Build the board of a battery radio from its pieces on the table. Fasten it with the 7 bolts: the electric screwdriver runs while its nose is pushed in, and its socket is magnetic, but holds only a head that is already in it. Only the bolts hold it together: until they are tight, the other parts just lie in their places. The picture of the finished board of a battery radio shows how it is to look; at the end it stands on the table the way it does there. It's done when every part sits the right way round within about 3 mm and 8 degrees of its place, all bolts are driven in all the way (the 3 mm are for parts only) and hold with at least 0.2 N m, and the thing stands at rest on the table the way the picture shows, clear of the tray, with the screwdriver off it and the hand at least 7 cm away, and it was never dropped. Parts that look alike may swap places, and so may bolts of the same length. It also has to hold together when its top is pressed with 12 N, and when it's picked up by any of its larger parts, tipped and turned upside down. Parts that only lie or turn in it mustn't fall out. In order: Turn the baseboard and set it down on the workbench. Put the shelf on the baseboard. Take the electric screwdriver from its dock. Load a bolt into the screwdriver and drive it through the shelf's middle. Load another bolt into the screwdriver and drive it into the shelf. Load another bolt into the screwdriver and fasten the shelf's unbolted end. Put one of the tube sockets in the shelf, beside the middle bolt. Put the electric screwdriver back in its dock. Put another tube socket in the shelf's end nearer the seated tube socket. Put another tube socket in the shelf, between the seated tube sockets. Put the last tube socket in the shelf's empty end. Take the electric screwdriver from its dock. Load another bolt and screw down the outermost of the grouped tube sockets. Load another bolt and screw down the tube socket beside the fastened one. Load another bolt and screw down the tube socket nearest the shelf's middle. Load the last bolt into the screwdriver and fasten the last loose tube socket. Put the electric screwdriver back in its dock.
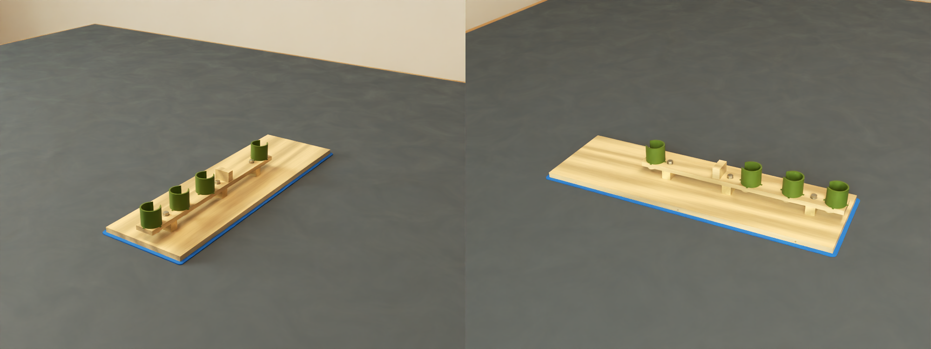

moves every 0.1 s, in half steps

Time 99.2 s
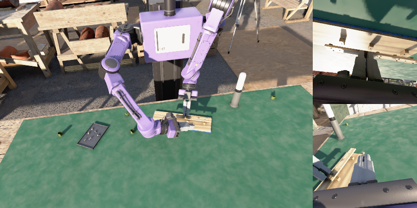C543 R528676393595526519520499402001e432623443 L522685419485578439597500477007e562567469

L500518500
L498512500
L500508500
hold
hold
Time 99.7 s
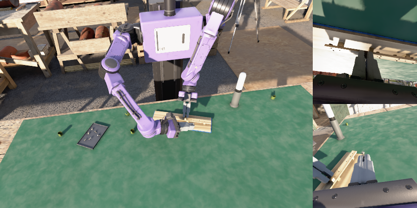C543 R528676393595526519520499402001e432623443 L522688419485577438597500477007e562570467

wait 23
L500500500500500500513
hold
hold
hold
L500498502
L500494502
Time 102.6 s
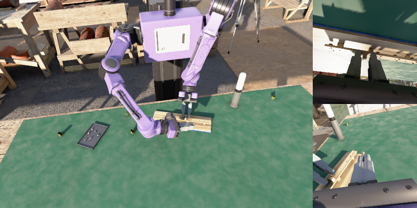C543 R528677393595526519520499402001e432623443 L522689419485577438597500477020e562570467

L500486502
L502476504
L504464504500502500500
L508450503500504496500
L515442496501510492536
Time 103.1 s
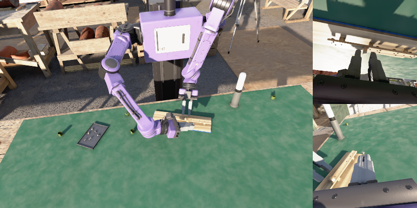C543 R528677393595526519520499402001e433623443 L523684419485577438597500476020e563565471

L528436485502518484500
R500500500 L541436472503530476500
L557440460504542466500
L572444449504552458500
L585444439505562452500
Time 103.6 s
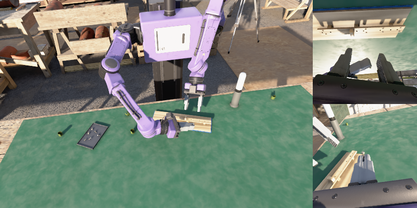C543 R528677393595526519520499402001e433623443 L530673415485580442591487460056e562555482

L594444432507570450500
L598446428508574449500
L600448426510576449500
L602450430509578451500
L599450440509580453500
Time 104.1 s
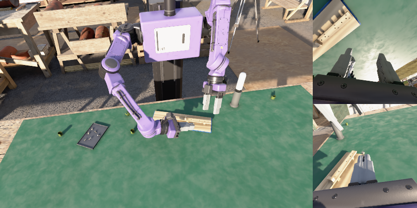C543 R528677393595526519520499402001e433623443 L548662402488587453552465422056e565553484

L597450456509580455500e560506488
L593454476511582457500
L587454495510584461500
L581456513512586463500
L575456532512588465500e568492525
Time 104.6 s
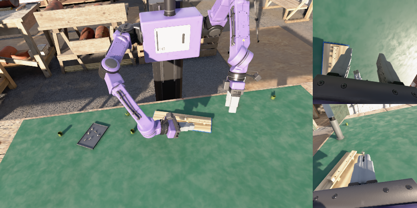C543 R528677393595526519520499402001e433623443 L568652396491594466484465408056e579553483

L571460552514588467500
L565460573513590469500
L558462593515590471500
L553464610517592474500
L549464622516592478500
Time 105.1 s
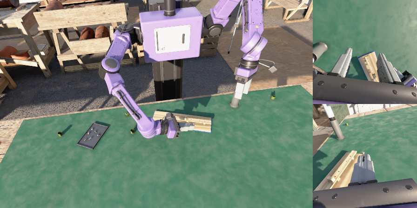C543 R528677393595526519520499402001e433623443 L582644410495598479427482434056e593550494

L548464630518594480500
L545466627518590484500e584504598
L538472615517580488500e626546586
L530478596517568492500e656592569
L528482579515558494500e661624552
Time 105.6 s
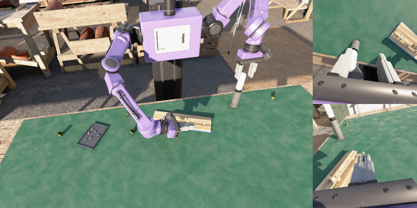C543 R528676393595526519520499402001e433623443 L590637434498600493401497486056e614554512

L529484567513550493500e635628539
L526486557509540495500e596608528
L517488544506530497500e560578521
L509492529504520498500
hold
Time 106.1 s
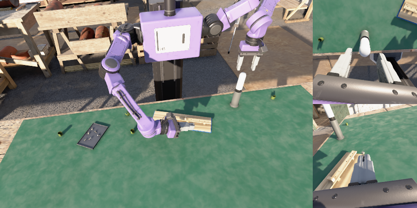C543 R528677393595526519520499402001e433623443 L596635444500600498401500514056e633574519

hold
hold
hold
hold
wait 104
L500502500e504508496
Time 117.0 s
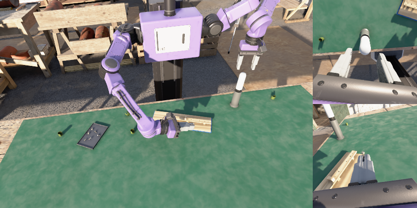C543 R528677393595526519520499402001e433623443 L595635445500600499401500515056e634575519

L500506502
L500514502e511520493
L498522502e513526491
L498534502e517536488
Re496508502 L498544500e520544486
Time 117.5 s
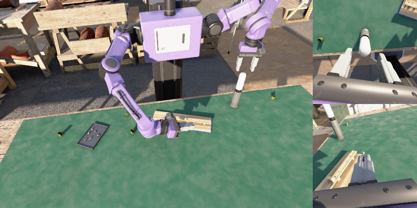C543 R528677393595526519520499402001e433623443 L595638445500600499401500515056e636579518

L498558500e522552484
L500568500e522556484
L500574500500500500500
L500574500
L500568500
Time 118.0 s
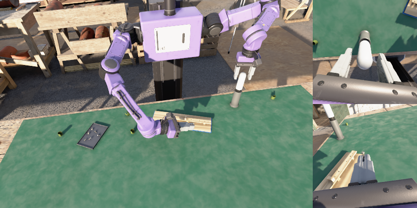C543 R528677393595526519520499402001e432624443 L595651445500600500401500515056e640588515

L500558502
L500542502
L500528500e502516496
L500516500
hold
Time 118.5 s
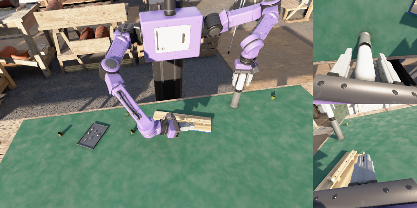C543 R528677393595526519520499402001e432624443 L595659445500600500401500515056e640591514

hold
hold
L500500500500500500460
L500500500500500500460
L500500500500500500460
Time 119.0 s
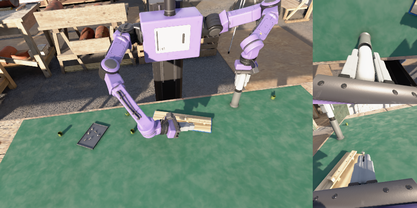C543 R528677393595526519520499402001e432624443 L595660445500600500401500515032e640591514

L498500500500500500490
L498500500500500500490
L498500500500500500490
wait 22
L500494500
L500486500
L500468502
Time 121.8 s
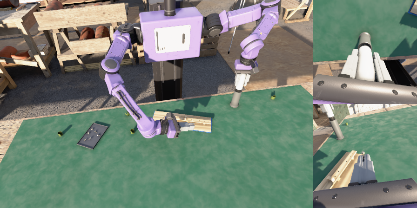C543 R528677393595526519520499402001e432624443 L595659445500600500401500515032e640591514

L500450502
L500426502
L500412500e497488506
L500400500e498494504
L498396500e498498498
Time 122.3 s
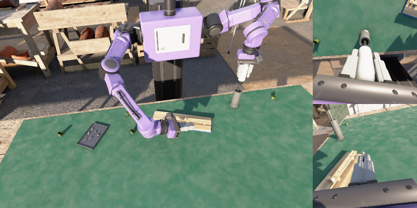C543 R528677393595526519520499402001e432624443 L595646445500600499401500515032e640589516

L498396500500498500500
L492398495500496500500e487470489
L478410484500490500500
L459426469500484500500
L437452451500474500500
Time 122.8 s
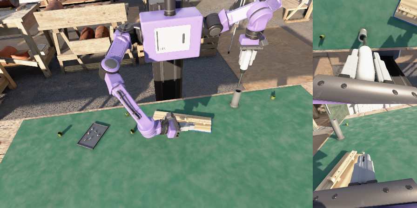C543 R528676393595526519520499402001e432624443 L593627443500600500401500511032e637583513

L416470437500466500500
L401488425500458500500
L392496420500454500500
L386500415498450500500
L385502413498450500500
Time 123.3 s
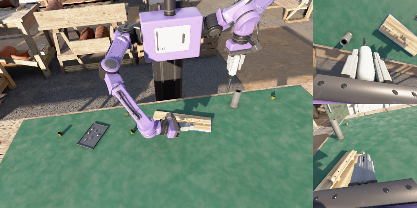C543 R528677393595526519520499402001e432624443 L572624427500600501402500480032e621567497

L385502413498450500500
L385504413498450500500
L385504413498450500500
L385504413498450502500
L385504413498450502500
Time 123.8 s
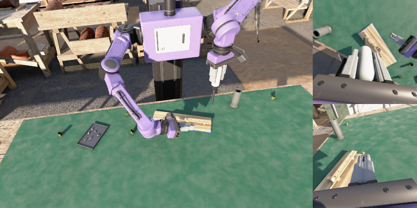C543 R528677393595526519520499402001e432624443 L551625412501600501413501451032e598561480

L386504415498452500500
L396506422498456500500
L409512434498462500500
L431520450498470500500
L451528465498478500500
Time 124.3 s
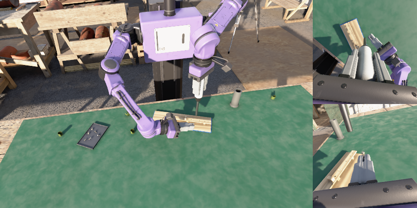C543 R528677393595526519520499402001e432624443 L530627397501600501431501427032e574567468

L474532479498486500500
L489532489
L498526496
L500516500
L500508502
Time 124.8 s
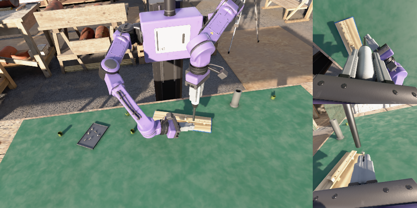C543 R528677393595526519520499402001e432624443 L528633394501600500435500424032e570571466

hold
hold
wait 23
L500500500
L502504498
L505508494
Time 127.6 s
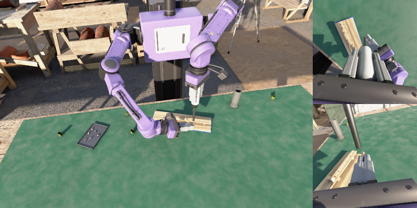C543 R528677393595526519520499402001e432624443 L528633394501600500435500424032e570571466

L505512494
L505514494
L502514498
L502510500
L500506500
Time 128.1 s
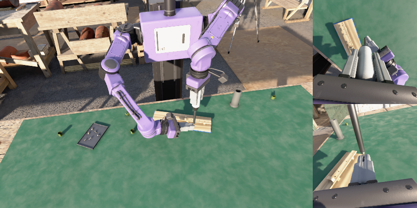C543 R528677393595526519520499402001e432624443 L528636393501600500434500424032e571572465

L498502500
hold
L500500498
L502500498
L504500500
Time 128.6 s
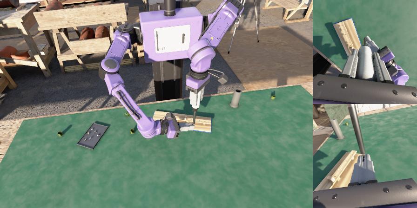C543 R528677393595527519520499402001e432624443 L528637393501600500435501424032e570573464

L504500502
R500498502500500498500 L502500504
L498498504
hold
L498498500
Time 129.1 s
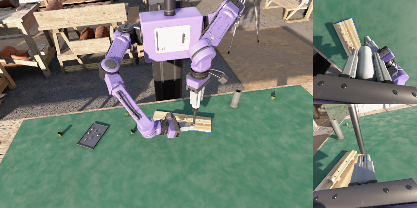C543 R528677393595526519520499402001e432624443 L528637394500600500435500424032e571572465

R500498500
hold
hold
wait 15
L502498502
L502500502
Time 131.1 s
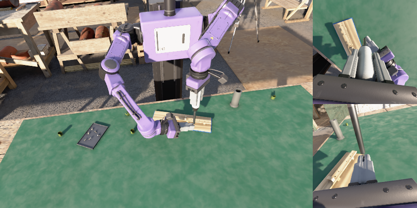C543 R528677393595526519520499402001e432625443 L528637393501600500435500424032e570572465

hold
hold
L500500500
hold
L502500498
hold
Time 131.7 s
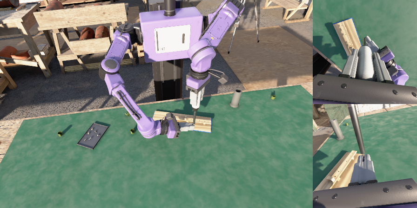C543 R528677393595526519520499402001e432624443 L529637393500600500435500424032e571573465

L504500502
hold
L502500504
hold
L500500502
L500500500
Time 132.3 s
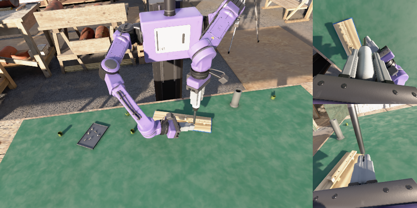C543 R528677393595526519520499402001e432624443 L529637394500600500435500424032e571572465

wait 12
L500498502
L500496502
hold
L502498502
hold
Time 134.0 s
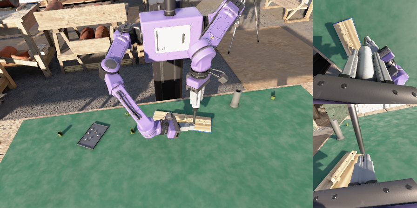C543 R528677393595526519520499402001e432624443 L529637394500600500435500424032e571572465

L502500500
L500500500
hold
L500500500
L502500500
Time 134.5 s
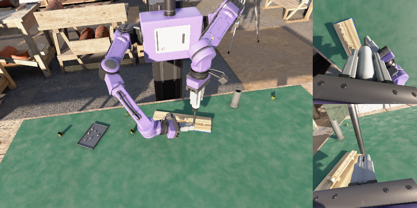C543 R528677393595526519520499402001e432625443 L529637393500600500434500424032e571572465

hold
L504500502
L502500504
hold
hold
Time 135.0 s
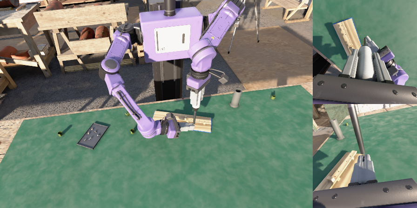C543 R528677393595526519520499402001e432625443 L529637394500600500435500424032e571572465

hold
L502500500
hold
hold
hold
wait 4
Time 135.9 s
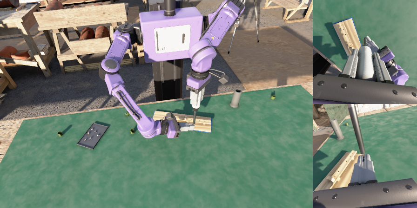C543 R528677393595526519520499402001e432624443 L529637394500600500435500424032e571572465

hold
hold
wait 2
L500498502500502498500
L500498500500524498500
L500498500500554498500
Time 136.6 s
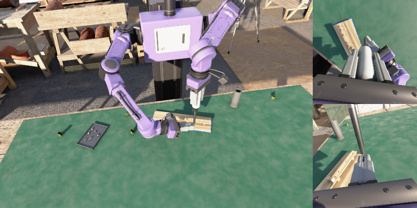C543 R528677393595526519520499402001e432625443 L529637394500600500433500426032e571572465

L502498500500582500500
L502500502500596500500
L502500504500600500500e525522489
L499500506500600498500
L498498504500600498500
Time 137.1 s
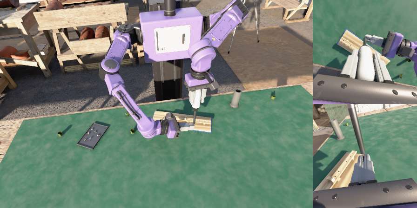C543 R528677393595526519520499402001e432625443 L529637394500600499401500485032e575576463

L498498502500602498500
L500498500502602498500
L500500500502602500500
L502500502502600500500
L502500504500598500500
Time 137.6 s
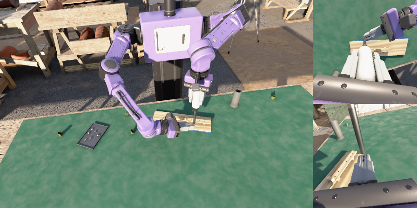C543 R528677393595526519520499402001e432625443 L529637393500600500411500546032e578580461

L502500504500576500500
L500500502500546498500
L500500500
L500500500
L500498500
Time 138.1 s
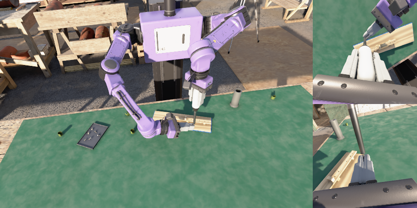C543 R528677393595526519520499402001e432625443 L529637393500600500432500573032e579582460

L502496502
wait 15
L500496502
hold
hold
hold
hold
L502496500
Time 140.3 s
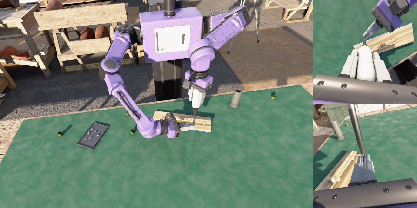C543 R528677393595526519520499402001e432625443 L529637393500600499431500573032e579581460

hold
hold
hold
hold
L500496502
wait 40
R500500500500500502514
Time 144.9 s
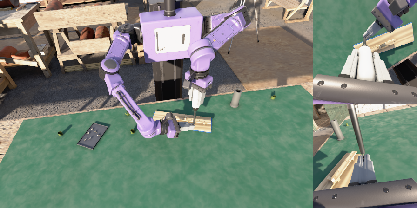C543 R528676393595526519520499402001e432625443 L529637393500600500431500573032e579582460

R500500500500500502508
hold
hold
hold
L500496502
L500494502
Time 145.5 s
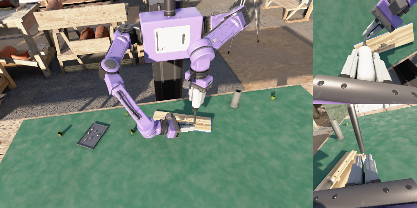C543 R528677393595526519520499402009e432624443 L529637393501600500431501573032e579581460

R496498500 L500486502
R492496499 L500480500
R476494495498500500500 L500474502500498500500
R458490494494500499500 L499472506500492500500
R434490495484498502500 L498476520500478500500e513484509
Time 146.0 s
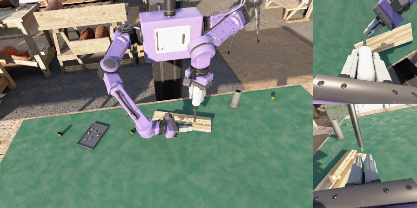C543 R525676392595526518520498402009e430624444 L529634393500600500431500572032e578580461

R414490499473496505500 L496486538500458500500
R395494503455492511500 L491506561500434500500
R383498508440488516500 L489524583500410500500
R372504512425482520500 L488540593502398500500
R366506514419476524500 L488552593502396500500
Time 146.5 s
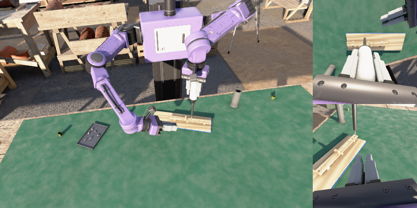C543 R505675393591538513526471408009e415616449 L527635405500600499406501535032e584572466

R362508515415470527500 L489558579502412500500
R359508517414466531500e410466567 L492560559502432498500
R355508517416462533500 L494554538500458498500
R353510516418460535500 L496548520500478498500
R354508514420456536500 L499536510500490500500
